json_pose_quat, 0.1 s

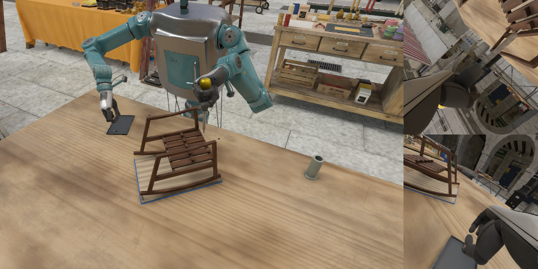R 538 -112 65, -2 29 -96, 91 41 10, 1, tips 18 35 107, 19 58 108, 6 43 74. L 602 372 346, 80 60 -2, -60 80 -3, 0, tips 35 -63 103, 20 -36 69, 6 -36 68. Base. Camera 1086 590 678, -68 -34 -65, -46 89 1
{"right": {"position": [0.538, -0.112, 0.065], "rotation": [0.088, -0.532, -0.834, -0.116], "gripper": 0.001, "thumb": [0.018, 0.035, 0.107], "index": [0.019, 0.058, 0.108], "middle": [0.006, 0.043, 0.074]}, "left": {"position": [0.602, 0.372, 0.346], "rotation": [0.668, -0.234, 0.675, 0.211], "gripper": 0.000, "thumb": [0.035, -0.063, 0.103], "index": [0.020, -0.036, 0.069], "middle": [0.006, -0.036, 0.068]}, "base": [0.000, 0.000, 0.000]}

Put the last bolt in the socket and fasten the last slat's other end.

{"right": {"position": [0.545, -0.129, 0.048], "rotation": [0.053, -0.538, -0.836, -0.096], "index": [0.018, 0.058, 0.108], "middle": [0.006, 0.044, 0.074]}, "left": {"position": [0.610, 0.404, 0.312], "rotation": [0.659, -0.252, 0.668, 0.235], "thumb": [0.034, -0.065, 0.102], "index": [0.021, -0.046, 0.055], "middle": [0.006, -0.047, 0.058]}}
